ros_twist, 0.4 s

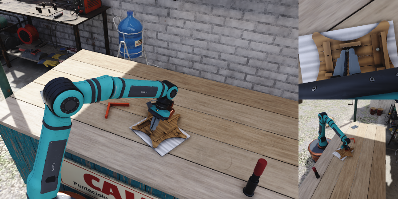R 619 -310 812, -41 16 -90, 35 94 1, 6. Base. Camera -267 -667 1732, 73 32 -61, 41 -91 2

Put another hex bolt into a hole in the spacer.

twist: {linear: {x: 0.001, y: 0.000, z: -0.008}, angular: {x: 0.00, y: 0.00, z: 0.00}}
gripper: {position: 0.000}
cmd_vel: {linear: {x: 0.000, y: 0.000}, angular: {z: 0.000}}
